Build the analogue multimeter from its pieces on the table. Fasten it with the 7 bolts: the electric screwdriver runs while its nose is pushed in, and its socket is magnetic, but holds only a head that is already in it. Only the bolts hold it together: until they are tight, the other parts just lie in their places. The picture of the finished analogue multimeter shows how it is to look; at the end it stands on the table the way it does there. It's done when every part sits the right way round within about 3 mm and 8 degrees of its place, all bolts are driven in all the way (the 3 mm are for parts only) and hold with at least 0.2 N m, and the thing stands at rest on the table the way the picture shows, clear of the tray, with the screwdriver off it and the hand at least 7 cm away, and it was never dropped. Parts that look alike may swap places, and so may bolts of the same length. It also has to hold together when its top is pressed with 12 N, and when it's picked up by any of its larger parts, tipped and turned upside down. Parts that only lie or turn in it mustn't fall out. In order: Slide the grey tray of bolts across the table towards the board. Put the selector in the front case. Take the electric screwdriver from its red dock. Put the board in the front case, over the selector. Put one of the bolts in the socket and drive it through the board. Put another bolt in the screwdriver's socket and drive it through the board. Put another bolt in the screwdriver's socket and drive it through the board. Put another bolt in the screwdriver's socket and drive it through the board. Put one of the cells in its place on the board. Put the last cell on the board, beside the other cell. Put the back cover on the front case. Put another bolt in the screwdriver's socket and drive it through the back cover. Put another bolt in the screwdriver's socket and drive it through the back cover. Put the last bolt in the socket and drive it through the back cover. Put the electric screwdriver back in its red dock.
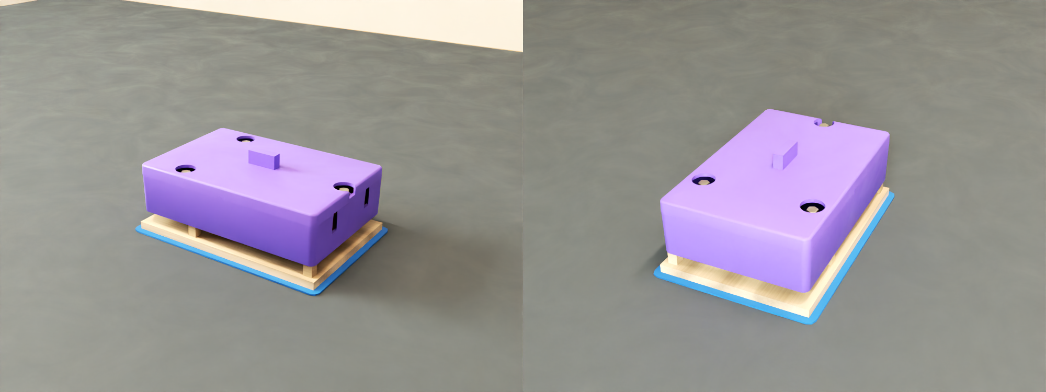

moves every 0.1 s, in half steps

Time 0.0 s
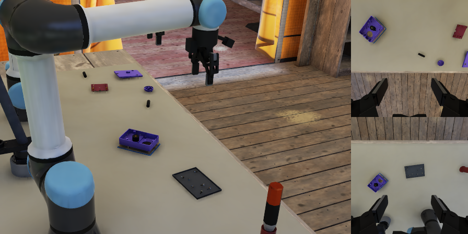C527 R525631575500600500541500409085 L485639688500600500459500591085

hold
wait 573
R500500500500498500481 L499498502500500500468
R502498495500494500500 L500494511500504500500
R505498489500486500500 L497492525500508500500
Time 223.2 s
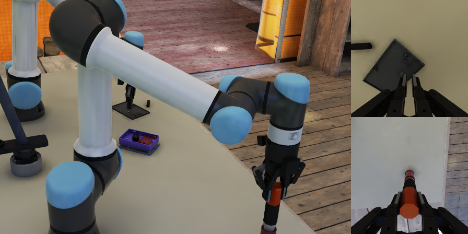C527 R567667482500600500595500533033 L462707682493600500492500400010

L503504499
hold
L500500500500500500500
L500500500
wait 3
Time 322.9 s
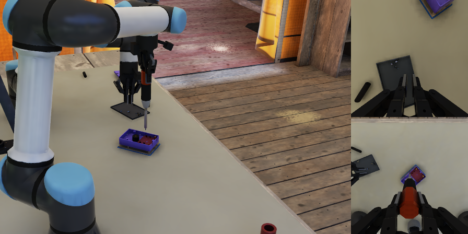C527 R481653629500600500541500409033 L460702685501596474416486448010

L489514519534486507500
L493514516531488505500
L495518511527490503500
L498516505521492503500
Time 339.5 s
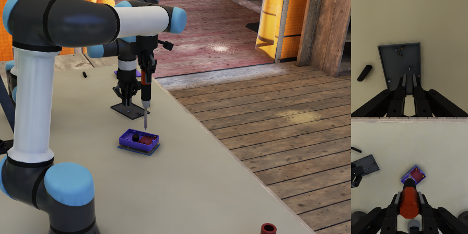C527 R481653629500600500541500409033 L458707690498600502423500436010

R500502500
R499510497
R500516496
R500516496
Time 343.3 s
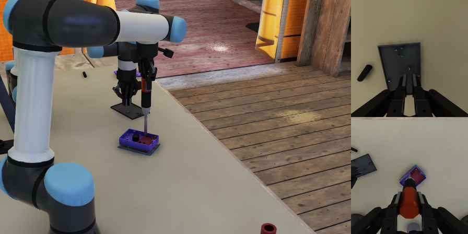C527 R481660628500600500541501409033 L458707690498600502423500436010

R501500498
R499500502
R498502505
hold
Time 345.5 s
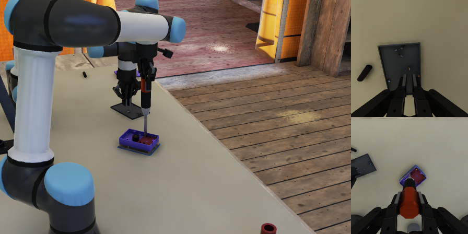C527 R481660628500600500541499409033 L458707690498600502423500436010

R500508500
R500510500
R500512500
hold
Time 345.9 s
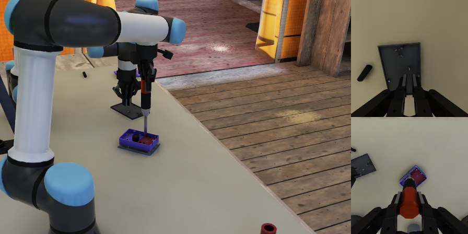C527 R481661629500600500541499409033 L458707690498600502423500436010

hold
R501504498
hold
hold
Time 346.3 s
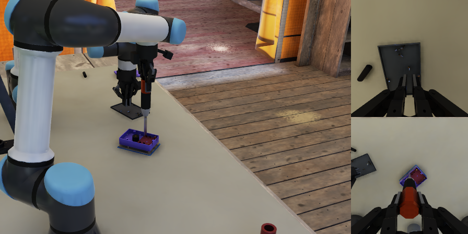C527 R481661628500600500541500409033 L458707690498600502423500436010

hold
hold
R500508500 L500502500
L500508500
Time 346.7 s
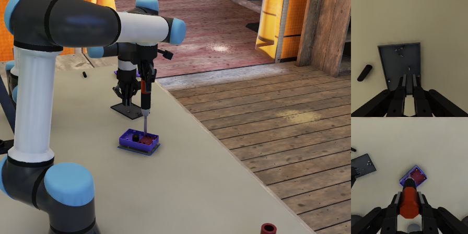C527 R481662629500600500541500409033 L458707690498600502423500436010

L500512500
R501508498 L500512500
L500510500
L500510500500498500500
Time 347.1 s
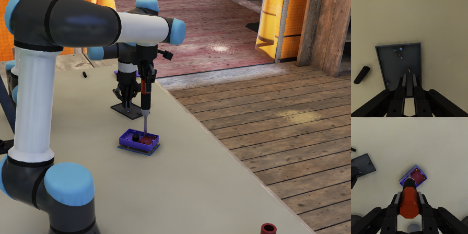C527 R481662629500600500541500409033 L458710690498600502423500436010

R499508497 L500512500
L500512500
R501508498 L502512501
L502510501
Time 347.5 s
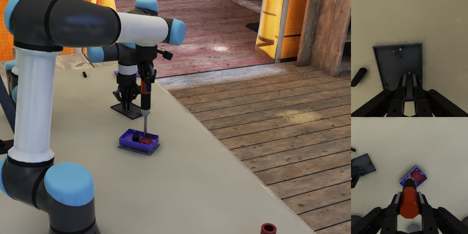C527 R481662628500600500541500409033 L458712690498600502424500435010

R501510498 L500508500
L500506500
hold
L500504500
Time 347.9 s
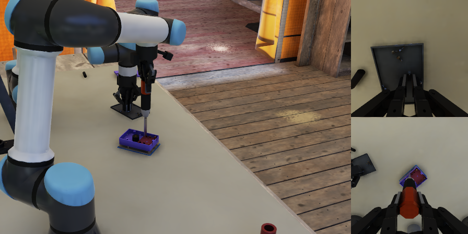C527 R481662628500600500541500409033 L458713690498600502424500435010

L500504500
L500506500
L500500500500500500497
hold
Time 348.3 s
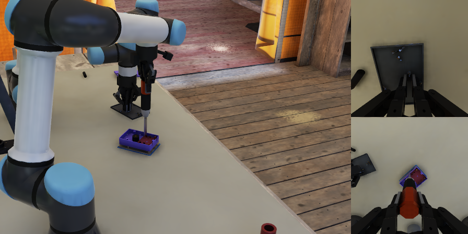C527 R481662628500600500541500409033 L458714690498600502424500435002

hold
R500508500
hold
hold
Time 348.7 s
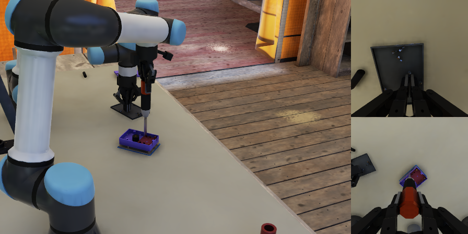C527 R481662629500600499541499409033 L458714690498600502424500435003

R499508497
hold
R501510498
hold
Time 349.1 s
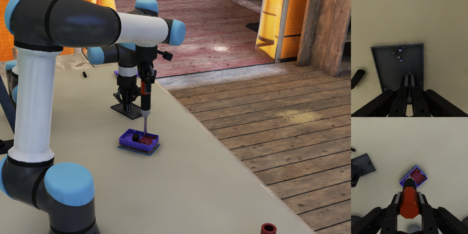C527 R481663629500600500542500409033 L458714690498600502424500435003

hold
hold
hold
hold
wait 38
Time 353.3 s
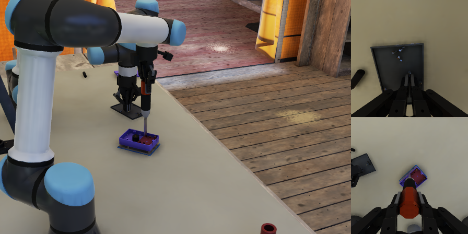C527 R481663629500600500541500409033 L458714690498600502424500435003

hold
hold
hold
hold
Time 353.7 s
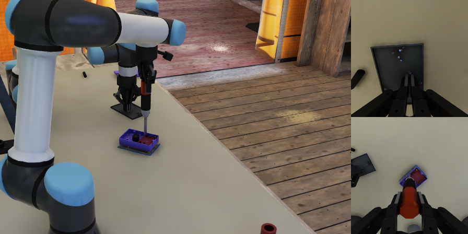C527 R481663629500600500541500409033 L458714690498600502424500435003

hold
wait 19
L500500500500500500497
hold
hold
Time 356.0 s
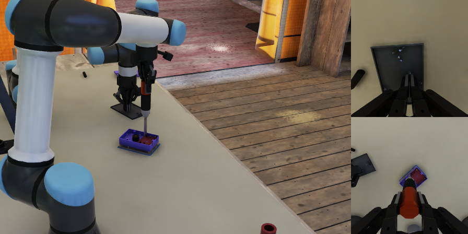C527 R481663629500600500541500409033 L458714690498600502424500435002

hold
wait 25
R499510497498496499500
R499508497498490499500
R499482497498490499500
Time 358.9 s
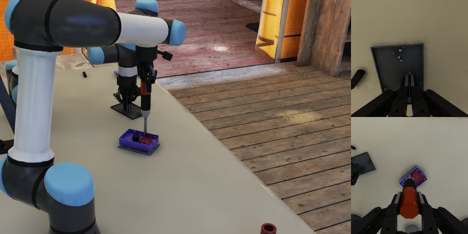C527 R481662628500600500545500411033 L458714690498600502424500435002

R499436497498494499500
R499422497
R501444503
R502482501
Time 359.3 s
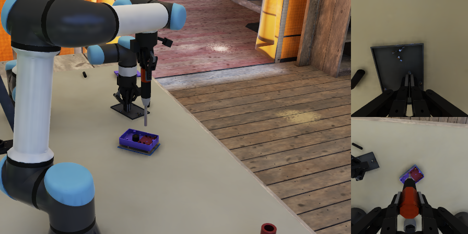C527 R481650628501600499547499412033 L458714690498600502424500435002

hold
hold
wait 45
R498490504500496500500 L500494500
R497480507502492501500 L500484500
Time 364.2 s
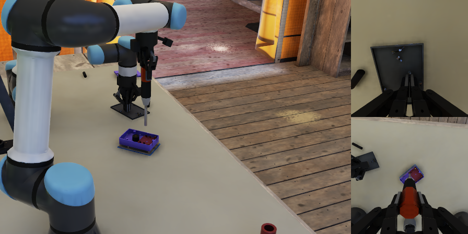C527 R481650628501600499548499412033 L458713690498600502424500435002

R493470521502484501500 L500474500494502499500
R486464540500474500500 L501470498481508498500
R479468556500468500500 L504470495470514498500
R477476566502466501500 L506470492467516496500
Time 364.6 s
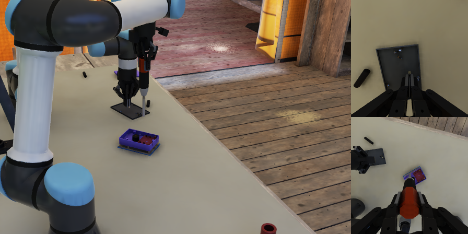C527 R478643636500600500562499422033 L458707689499600490420494440002

R478486569502466501500 L506472487466514493500
R478488569502468501500 L507474485466514493500
R478488563502470501500 L509478480466516493500
R481492553502474501500 L511482474464514493500
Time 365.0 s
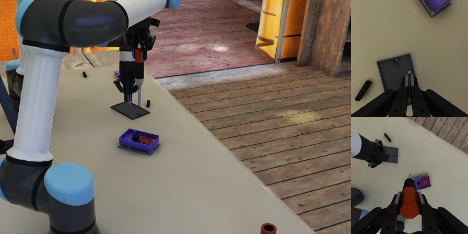C527 R473641651500600500580500439033 L460701686502594466414485452002

R486500540502480501500 L513488471465514491500
R492506523500486500500 L514494469466514489500
R496504509 L514498469466514489500
R498500504502498501500 L514500469464512488500
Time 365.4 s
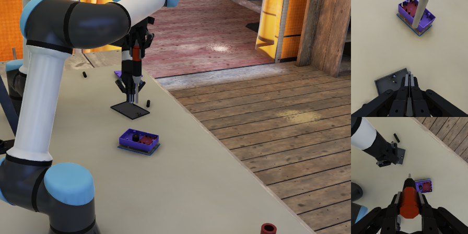C527 R470642657500600500586500449033 L463700679504583444408481466002

L513502471464512488500
L511502470466512487500
L512502468465510486500
L514500469465510484500
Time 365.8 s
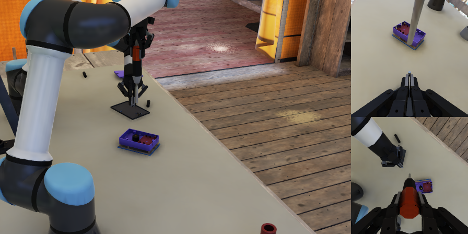C527 R470642657499600501586501449033 L465700673505566425404483479002

L513500471465508484500
L511498470465508484500
L509498469466508483500
L509498469466506483500
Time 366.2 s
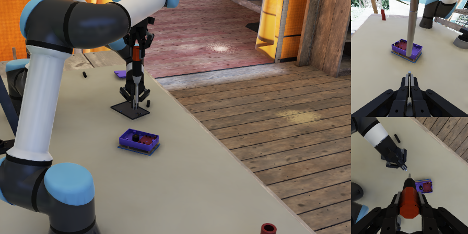C527 R470642657499600501586501449033 L468699666507544411401492488002

L506500472468504483500
L504500477473504486500
L503500479480502491500
L503498479491502496500
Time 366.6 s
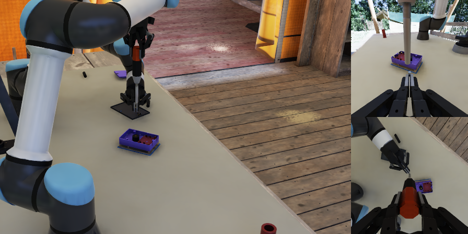C527 R470642657499600501586501449033 L469699661508526404400500492002

L501498483
hold
L499502497
hold
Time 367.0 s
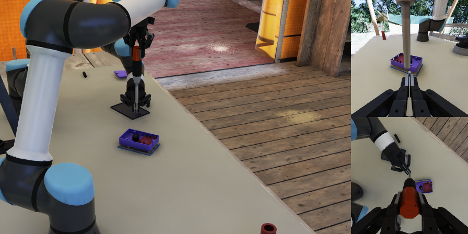C527 R470642657499600501586501449033 L469699658508525404400500492002

L500500500
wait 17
R501500498
R498506495
R494512493
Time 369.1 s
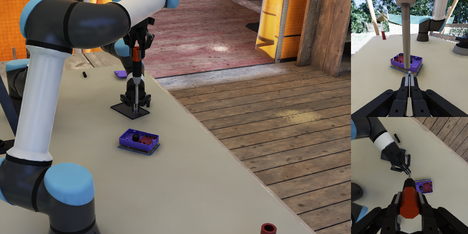C527 R470642656499600501586501449033 L469699658508525403400500492002

R494512493500502500500
R496510494
R498508495 L500498500
R501504498
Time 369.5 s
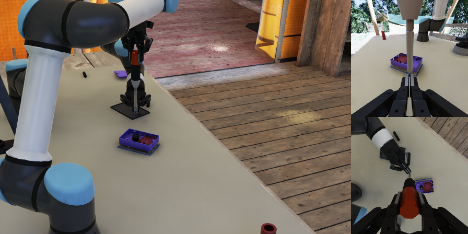C527 R469645655499600501585501448033 L469699658508525403400500492002

R500502500
R500500500
hold
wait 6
R502500501
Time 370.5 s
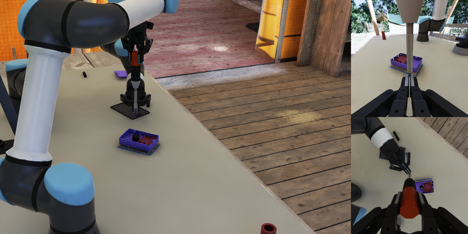C527 R469646655499600501585501448033 L469699658508525403400500492002

hold
R500500500
R498500499
hold
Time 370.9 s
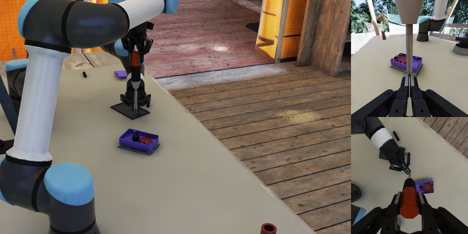C527 R470646655499600501585501448033 L469699658508525404400500492002

R500502500500502500500
R500502500500508500500
R500502500500514500500
R500500500500518500500 L500498500498500499500
